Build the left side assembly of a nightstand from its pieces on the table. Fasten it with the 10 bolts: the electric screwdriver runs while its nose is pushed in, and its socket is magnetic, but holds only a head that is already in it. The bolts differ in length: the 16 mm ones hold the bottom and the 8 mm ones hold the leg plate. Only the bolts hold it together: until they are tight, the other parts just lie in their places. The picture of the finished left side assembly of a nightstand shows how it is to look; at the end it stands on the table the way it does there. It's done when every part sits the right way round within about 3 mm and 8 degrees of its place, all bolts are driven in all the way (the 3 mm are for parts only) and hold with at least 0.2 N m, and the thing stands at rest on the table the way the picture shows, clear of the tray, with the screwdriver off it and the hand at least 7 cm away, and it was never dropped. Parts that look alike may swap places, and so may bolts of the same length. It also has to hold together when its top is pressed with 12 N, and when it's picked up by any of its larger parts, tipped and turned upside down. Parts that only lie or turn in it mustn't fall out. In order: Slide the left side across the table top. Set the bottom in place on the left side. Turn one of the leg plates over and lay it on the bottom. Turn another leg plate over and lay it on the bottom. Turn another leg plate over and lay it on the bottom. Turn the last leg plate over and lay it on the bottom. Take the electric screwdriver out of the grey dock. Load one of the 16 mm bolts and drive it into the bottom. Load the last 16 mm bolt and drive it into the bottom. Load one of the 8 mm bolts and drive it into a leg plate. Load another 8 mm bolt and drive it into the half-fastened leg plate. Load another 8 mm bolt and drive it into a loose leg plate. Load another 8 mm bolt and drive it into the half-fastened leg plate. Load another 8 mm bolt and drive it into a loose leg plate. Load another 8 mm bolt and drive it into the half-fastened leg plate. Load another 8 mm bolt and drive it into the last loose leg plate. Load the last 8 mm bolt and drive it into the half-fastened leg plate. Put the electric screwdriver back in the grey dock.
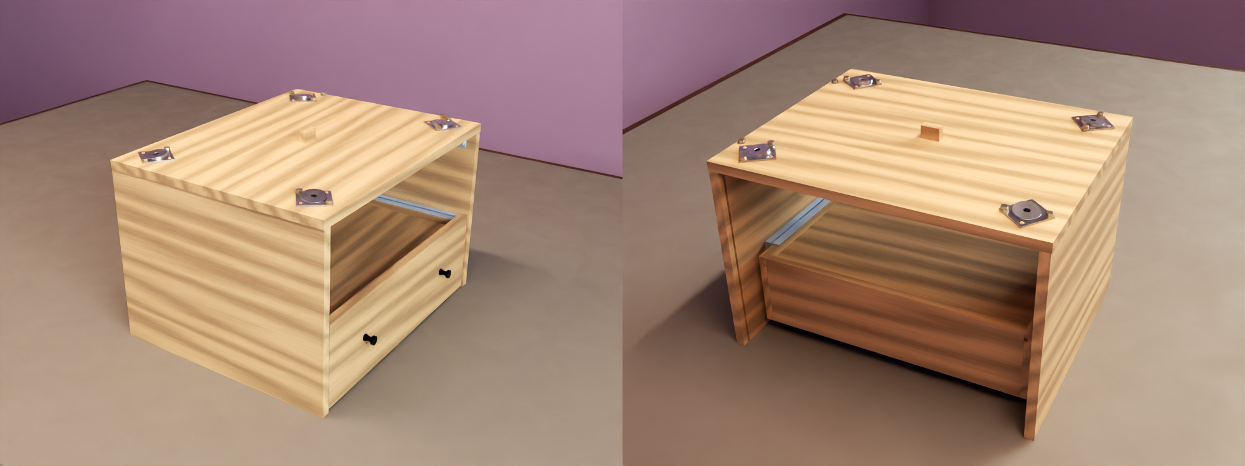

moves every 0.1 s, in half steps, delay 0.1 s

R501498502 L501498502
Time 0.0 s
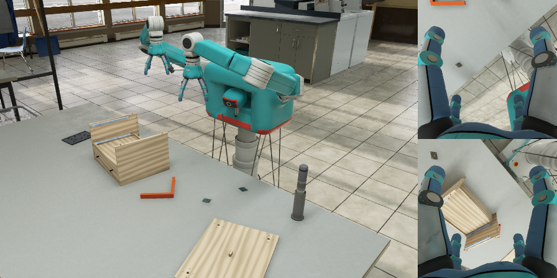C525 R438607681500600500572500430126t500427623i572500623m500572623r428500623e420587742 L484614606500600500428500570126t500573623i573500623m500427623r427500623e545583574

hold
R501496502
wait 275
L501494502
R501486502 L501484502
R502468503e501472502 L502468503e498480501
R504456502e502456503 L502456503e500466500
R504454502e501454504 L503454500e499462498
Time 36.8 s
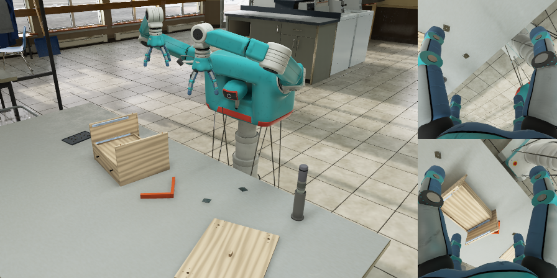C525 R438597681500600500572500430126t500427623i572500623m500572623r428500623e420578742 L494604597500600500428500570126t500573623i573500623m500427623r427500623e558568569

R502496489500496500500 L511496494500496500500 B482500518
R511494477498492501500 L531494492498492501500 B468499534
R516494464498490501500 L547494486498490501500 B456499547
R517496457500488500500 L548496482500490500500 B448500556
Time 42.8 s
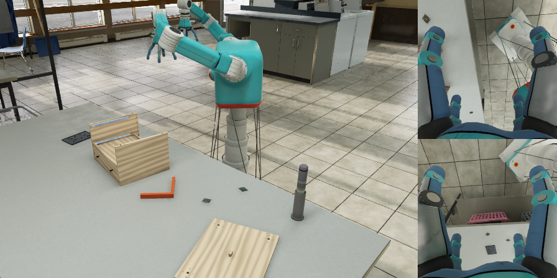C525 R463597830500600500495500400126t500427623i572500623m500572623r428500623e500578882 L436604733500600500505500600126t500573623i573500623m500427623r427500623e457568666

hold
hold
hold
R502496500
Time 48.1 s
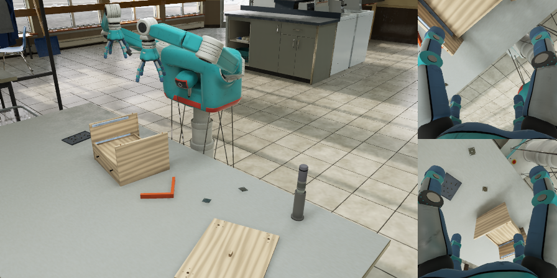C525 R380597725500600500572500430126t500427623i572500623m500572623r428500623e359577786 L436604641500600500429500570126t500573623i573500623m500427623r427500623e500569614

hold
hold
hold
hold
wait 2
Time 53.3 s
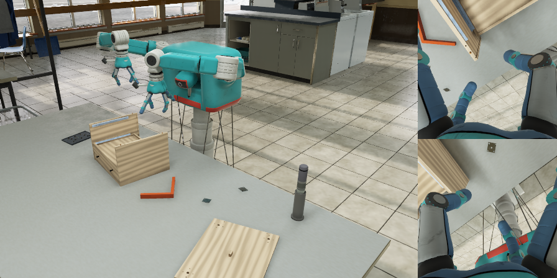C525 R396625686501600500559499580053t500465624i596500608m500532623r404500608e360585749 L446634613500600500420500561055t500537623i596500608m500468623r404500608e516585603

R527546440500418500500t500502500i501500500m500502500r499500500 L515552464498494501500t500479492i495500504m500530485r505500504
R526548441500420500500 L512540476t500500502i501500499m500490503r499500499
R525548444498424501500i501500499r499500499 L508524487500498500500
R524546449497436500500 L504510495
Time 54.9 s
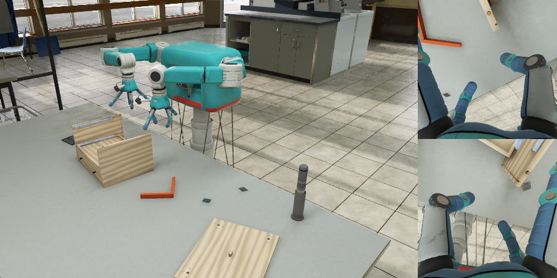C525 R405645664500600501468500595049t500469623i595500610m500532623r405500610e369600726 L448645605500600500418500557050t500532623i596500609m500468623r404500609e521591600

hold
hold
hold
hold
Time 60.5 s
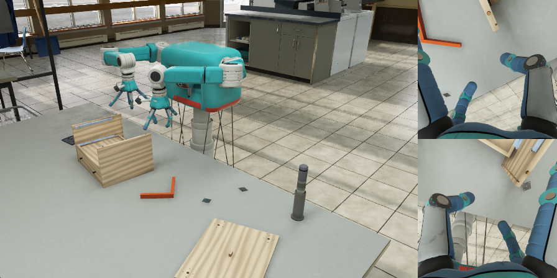C525 R405645664500600501468500595049t500469623i595500610m500532623r405500610e369600726 L448645605500600500418500557050t500532623i596500609m500468623r404500609e521591600

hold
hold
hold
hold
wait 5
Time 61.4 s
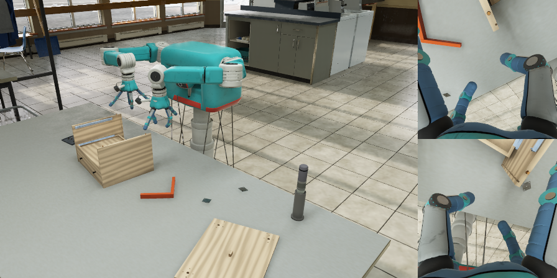C525 R405645664500600501468500595049t500469623i595500610m500532623r405500610e369600726 L448645605500600500418500557050t500532623i596500609m500468623r404500609e521591600

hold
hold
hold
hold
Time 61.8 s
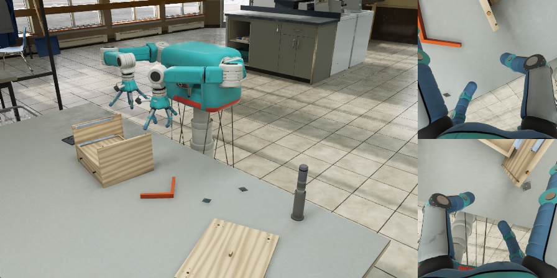C525 R405645664500600501468500595049t500469623i595500610m500532623r405500610e369600726 L448645605500600500418500557050t500532623i596500609m500468623r404500609e521591600

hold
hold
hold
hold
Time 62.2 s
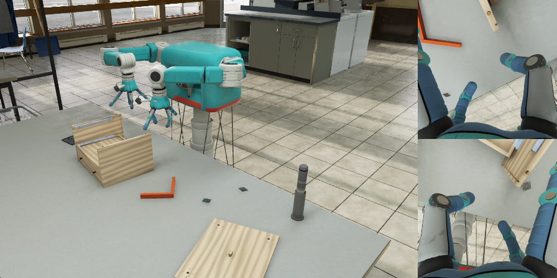C525 R405645664500600501468500595049t500469623i595500610m500532623r405500610e369600726 L448645605500600500418500557050t500532623i596500609m500468623r404500609e521591600

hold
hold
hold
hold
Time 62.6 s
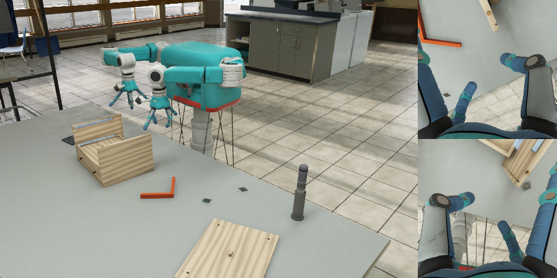C525 R405645664500600501468500595049t500469623i595500610m500532623r405500610e369600726 L448645605500600500418500557050t500532623i596500609m500468623r404500609e521591600

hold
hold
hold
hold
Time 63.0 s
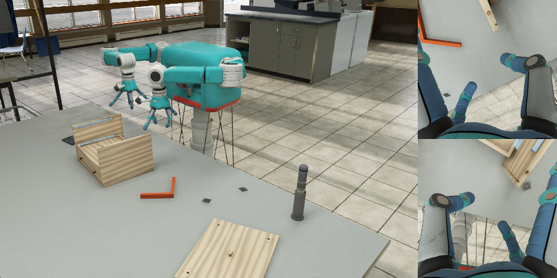C525 R405645664500600501468500595049t500469623i595500610m500532623r405500610e369600726 L448645605500600500418500557050t500532623i596500609m500468623r404500609e521591600

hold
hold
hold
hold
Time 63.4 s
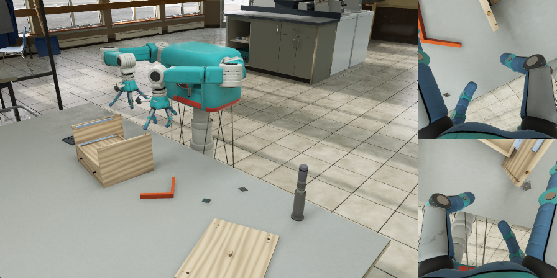C525 R405645664500600501468500595049t500469623i595500610m500532623r405500610e369600726 L448645605500600500418500557050t500532623i596500609m500468623r404500609e521591600

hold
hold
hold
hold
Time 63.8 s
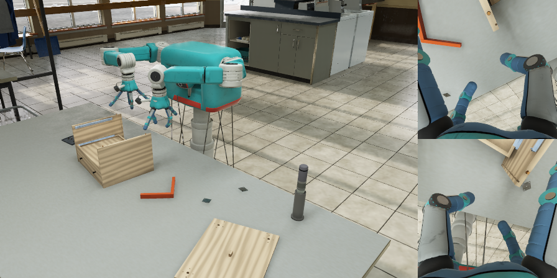C525 R405645664500600501468500595049t500469623i595500610m500532623r405500610e369600726 L448645605500600500418500557050t500532623i596500609m500468623r404500609e521591600

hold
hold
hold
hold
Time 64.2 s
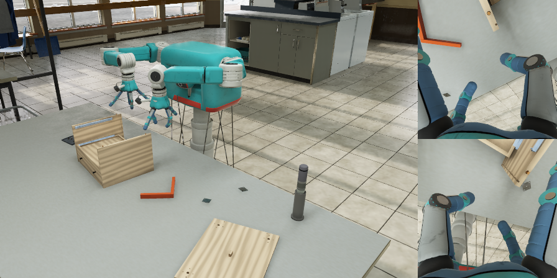C525 R405645664500600501468500595049t500469623i595500610m500532623r405500610e369600726 L448645605500600500418500557050t500532623i596500609m500468623r404500609e521591600

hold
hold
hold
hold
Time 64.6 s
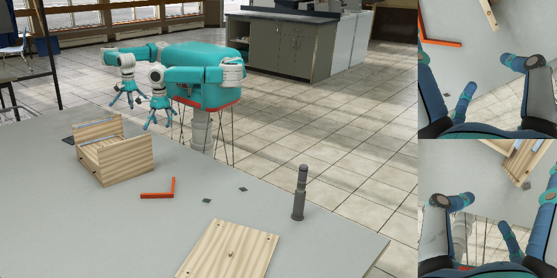C525 R405645664500600501468500595049t500469623i595500610m500532623r405500610e369600726 L448645605500600500418500557050t500532623i596500609m500468623r404500609e521591600

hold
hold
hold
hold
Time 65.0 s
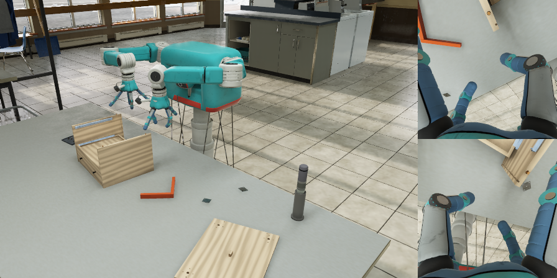C525 R405645664500600501468500595049t500469623i595500610m500532623r405500610e369600726 L448645605500600500418500557050t500532623i596500609m500468623r404500609e521591600

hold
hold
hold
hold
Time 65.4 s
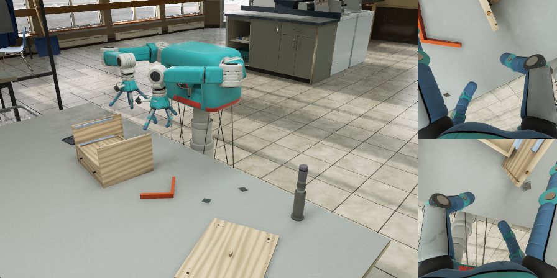C525 R405645664500600501468500595049t500469623i595500610m500532623r405500610e369600726 L448645605500600500418500557050t500532623i596500609m500468623r404500609e521591600

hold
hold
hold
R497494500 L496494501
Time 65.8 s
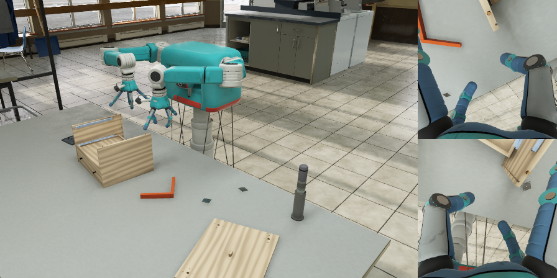C525 R405645664500600501468500595049t500469623i595500610m500532623r405500610e369600726 L448645605500600500418500557050t500532623i596500609m500468623r404500609e521591600

R489492498 L487492500
R474488495 L476490498
R461486494 L464486495
R450488493498498501500 L452488493500498500500
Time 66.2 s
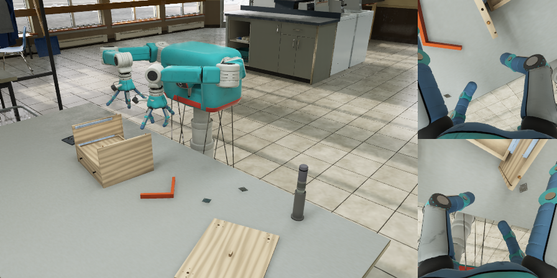C525 R400644662500600501468500595049t500469623i595500610m500532623r405500610e369599727 L444644605500600500418500557050t500532623i596500609m500468623r404500609e518591601

R444492489 L448492494
R448500491500498500500 L452500493
R460506493 L462504493498498501500
R475510496 L475508496
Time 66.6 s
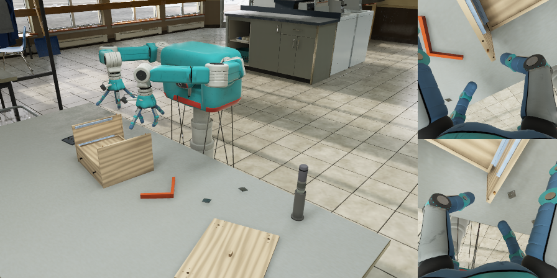C525 R389644660500600500466500594049t500469623i595500610m500532623r405500610e368599729 L434644603500600501417500556050t500532623i596500609m500468623r404500609e507592603

R487508500 L487508500
R493504500 L496504501
hold
hold
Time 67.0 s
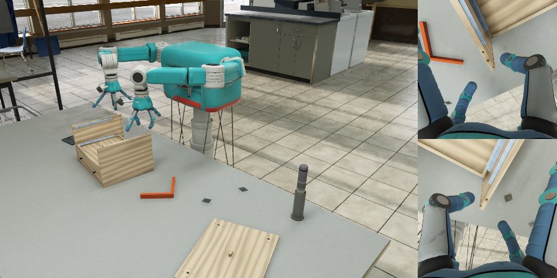C525 R386645660500600500466500594049t500469623i595500610m500532623r405500610e367600729 L431645602500600500417500556050t500532623i596500609m500468623r404500609e503593604

hold
hold
hold
hold
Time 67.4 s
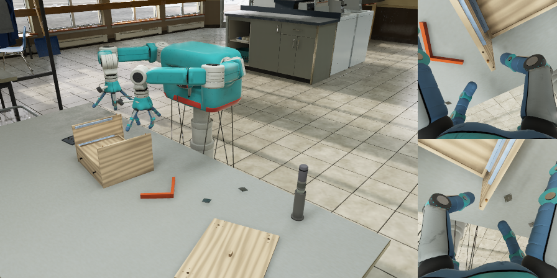C525 R386645660500600500466500594049t500469623i595500610m500532623r405500610e367600729 L431645602500600500417500556050t500532623i596500609m500468623r404500609e504593604

hold
hold
hold
hold
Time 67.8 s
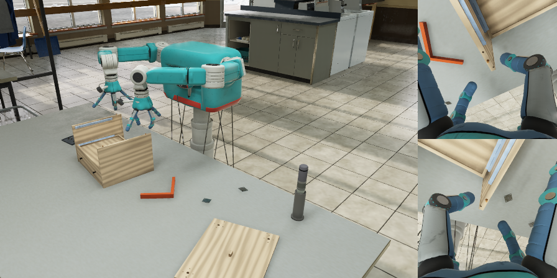C525 R386645660500600500466500594049t500469623i595500610m500532623r405500610e367600729 L431645602500600500417500556050t500532623i596500609m500468623r404500609e504593604

hold
hold
hold
hold
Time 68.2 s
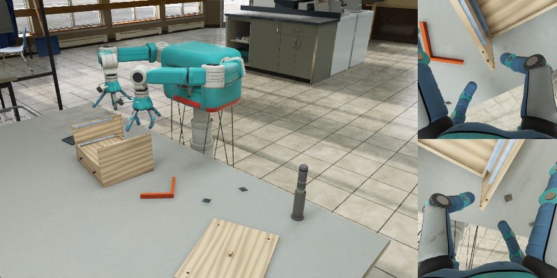C525 R386645660500600500466500594049t500469623i595500610m500532623r405500610e367600729 L431645602500600500417500556050t500532623i596500609m500468623r404500609e504593604

hold
hold
hold
hold
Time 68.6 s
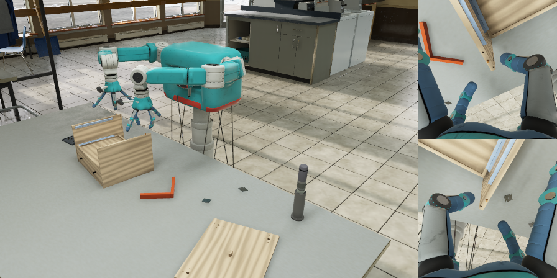C525 R386645660500600500466500594049t500469623i595500610m500532623r405500610e367600729 L431645602500600500417500556050t500532623i596500609m500468623r404500609e504593604

hold
hold
hold
hold
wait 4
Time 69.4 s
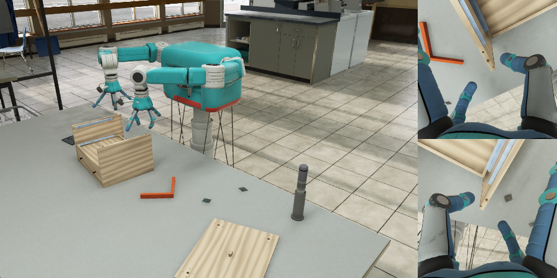C525 R386645660500600500466500594049t500469623i595500610m500532623r405500610e367600729 L431645602500600500417500556050t500532623i596500609m500468623r404500609e504593604

hold
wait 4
R501500502 L501500502
R501508502 L501508502
R501520502 L502520503
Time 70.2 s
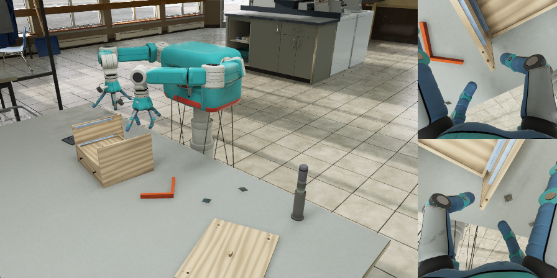C525 R386646660500600500466500594049t500469623i595500610m500532623r405500610e367600729 L431645602500600500417500556050t500532623i596500609m500468623r404500609e504593604

R500530500500498500500 L502530503
R500536500 L501536502
R500536500 L501536502
R500530500 L501532502
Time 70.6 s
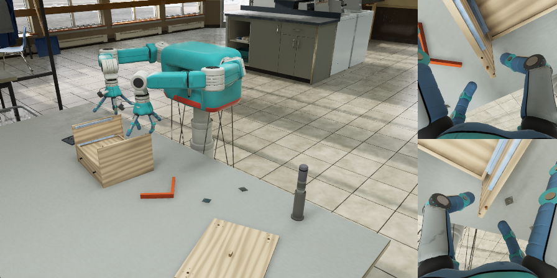C525 R386652660500600500465500594049t500469623i595500610m500532623r405500610e367603729 L431652603500600500417500556050t500532623i596500609m500468623r404500609e504596604

R501526502 L501528502
R501522502 L501520502
R501514502 L501512502
R501506502 L501506502
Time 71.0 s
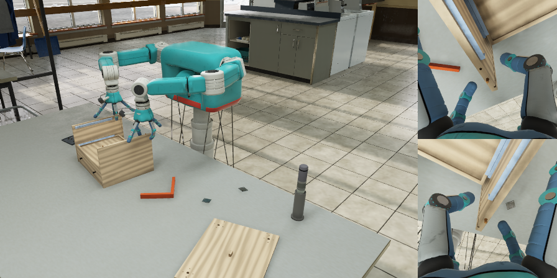C525 R386659659500600500465500594049t500469623i595500610m500532623r405500610e367607729 L431659603500600500417500556050t500532623i596500609m500468623r404500609e503600604

hold
hold
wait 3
Rt500502500m500499500 Lt500498500m500502500
Rt500505500m500495500 Lt500495500m500505500
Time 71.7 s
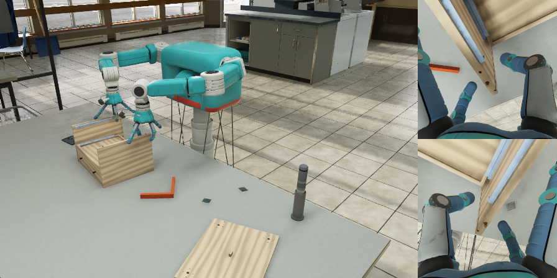C525 R386660660500600500465500594049t500469623i595500610m500532623r405500610e367607729 L431660603500600500417500556050t500532623i596500609m500468623r404500609e503600604

Rt500505500 Lt500495500
Rt500505500m500495500 Lt500495500m500505500
Rt500505500m500495500 Lt500495500m500505500
Rt500505500m500495500 Lt500495500m500505500
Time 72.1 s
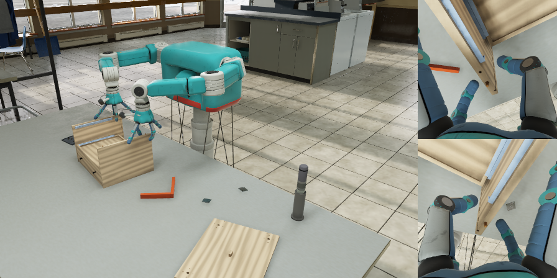C525 R386660660500600500465500594038t500475623i595500610m500527623r405500610e367607729 L431660603500600500417500556038t500526623i596500609m500474623r404500609e503600604

Rt500505500m500495500 Lt500495500m500505500
Rt500505500m500495500 Lt500495500m500505500
Rt500505500m500495500 Lt500495500m500505500
Rt500505500m500495500 Lt500495500m500505500
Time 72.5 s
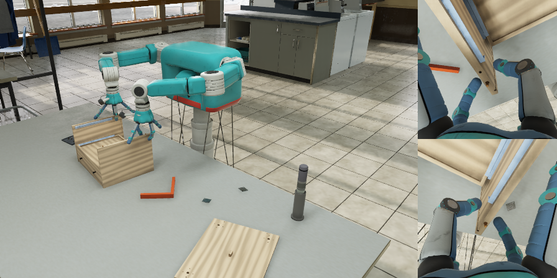C525 R386660660500600500465500594026t500481623i595500610m500521623r405500610e367607729 L431660603500600500417500556026t500519623i596500609m500479623r404500609e503600604

Rt500505500m500495500 Lt500495500m500505500
Rt500505500m500495500 Lt500495500m500505500
Rt500505500m500495500r499500499 Lt500495500m500505500
Rt500505500i501500499m500495500 Lt500495500m500506500
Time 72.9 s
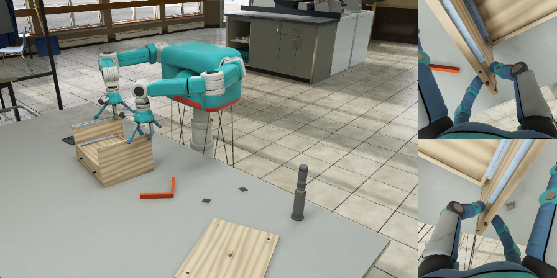C525 R386660660500600500465500594016t500486623i595500610m500516623r405500610e367607729 L431660603500600500417500556016t500514623i596500609m500484623r404500609e503600604

Rt500505500m500495500 Lt500495500m500506500
Rt500500499m500495500r498500498 Lt500495500m500506500
Ri502500498m500494500 Lt500498499m500504498
Rt500504498m500496498 Lt500490493i497500502m500516490r503500502
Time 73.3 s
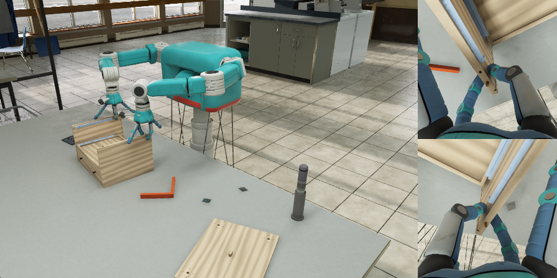C525 R386660659500600500465500594008t500489623i594500610m500511624r406500610e367607729 L431660603500600500417500556007t500509624i596500609m500489625r404500609e503600604

Rt500514494i500500499m500485490r500500499 Lt500482487i495500504m500526480r505500504
Rt500521488i498500502m500475481r502500502 Lt500479485i495500504m500530476r505500504
Rt500523484i496500504m500471476r504500504 Li495500504r505500504
Rt500521485i495500504r505500504 Li495500504r505500504
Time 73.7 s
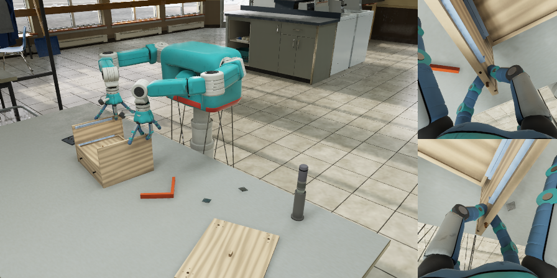C525 R386660659500600500465500594004t500492623i592500613m500509623r408500613e367607729 L431660603500600500417500556003t500508622i591500612m500491623r409500612e503600604

Rt500521485i495500504m500471477r505500504 Li494500504r506500504
Ri495500503r505500503 Li494500504r506500504
Ri497500502r503500502 Li494500504r506500504
Ri498500501r502500501 Li494500503r506500503
